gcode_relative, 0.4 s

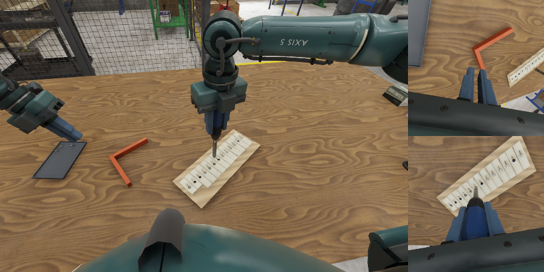R 428 -99 171, 0 0 -100, 25 -97 0, 28. L 502 279 125, -7 -48 -87, -3 -88 48, 8. Base. Camera 109 -13 478, 68 -12 -72, -17 -99 0

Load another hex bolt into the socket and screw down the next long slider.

T1 G91 G1 X0.0 Y0.0 Z0.0 A0.0 B0.0 C0.0 S0.1
T2 G91 G1 X25.0 Y22.8 Z-8.3 A10.6 B8.2 C25.8 S9.0
